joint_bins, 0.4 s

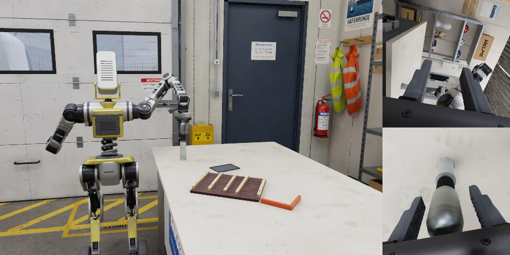R joints 141 34 51 132 56 67 67, -77 -451 942, 0 0 -100, 87 50 0, 62. L joints 22 29 -10 111 -65 71 36, 399 73 971, 0 -100 0, 0 0 100, 40. Torso joints 308. Base. Camera -1936 -117 1301, 96 -20 -17, -20 -98 0

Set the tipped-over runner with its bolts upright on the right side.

127 127 123 126 124 133 129 144 128 128 128 128 128 128 128 93 128 128 128 128
